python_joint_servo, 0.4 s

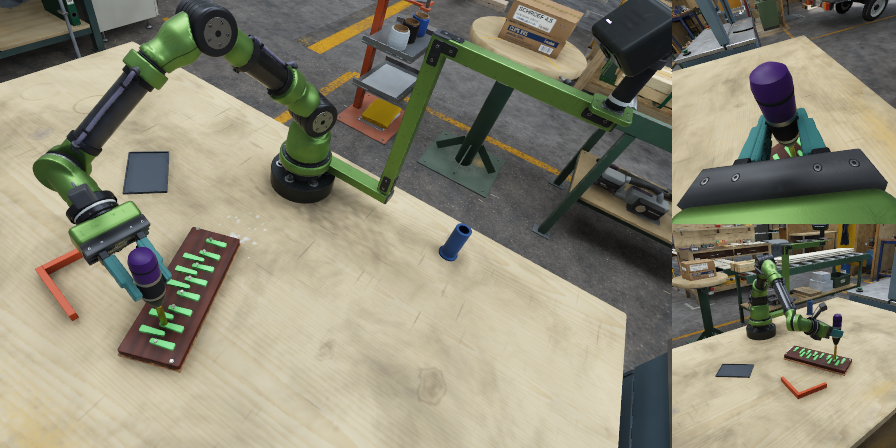R joints 23 43 9 86 34 93 25, 498 51 926, 14 91 -40, 99 -15 0, 37. Camera 654 378 1460, -62 -24 -74, -53 83 18
arm.servo_j([0.407, 0.749, 0.151, 1.503, 0.592, 1.628, 0.437])
arm.gripper.move(0.037)

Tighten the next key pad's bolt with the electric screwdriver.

arm.servo_j([0.406, 0.754, 0.151, 1.511, 0.598, 1.614, 0.430])
arm.gripper.move(0.000)
